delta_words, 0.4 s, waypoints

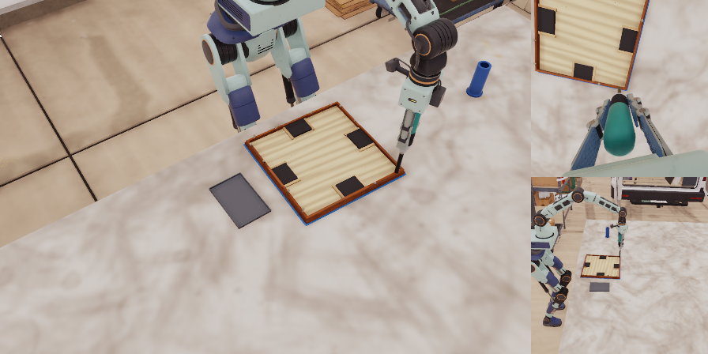R 328 942 887, 0 100 0, 53 0 85, 35. Base. Camera 1099, -1 78 63, 100 1 0

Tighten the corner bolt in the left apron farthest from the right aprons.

R left 1 down 6 cw 1 close 35 B500500500
